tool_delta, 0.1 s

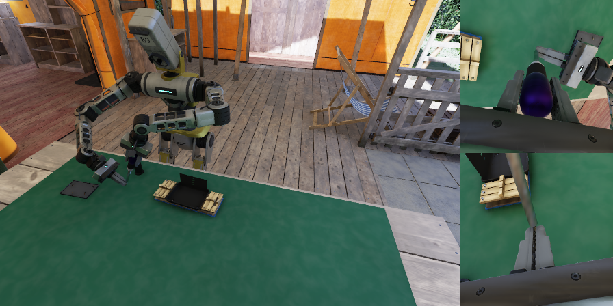R -477 771 816, 78 59 -22, -27 0 -96, 2. L -399 622 793, -41 90 11, -89 -42 18, 35. Base. Camera 852, 1 59 81, 100 -2 0

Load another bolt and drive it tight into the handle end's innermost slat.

R502500501500501500499 L499500503499500500465 B500500500
